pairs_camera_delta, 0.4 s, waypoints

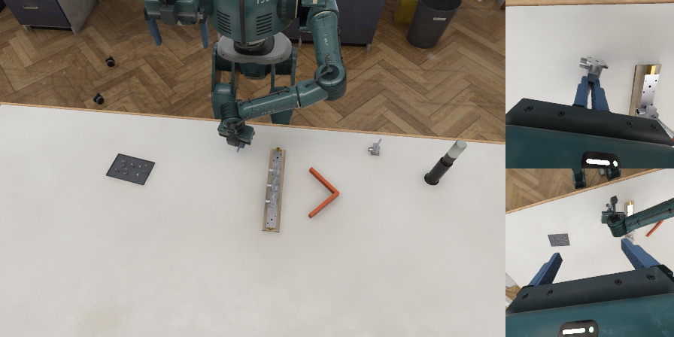R -175 -316 842, 3 51 86, 99 9 -9, 110. L -44 -87 1199, 10 34 93, 93 31 -21, 8. Base. Camera 1035, -3 -52 -86

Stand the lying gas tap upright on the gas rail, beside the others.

R: position x=+0 y=+0 z=+0 | L: position x=+31 y=+5 z=-13 rotation rx=-24.6 ry=-10.5 rz=+1.6 grip=-8
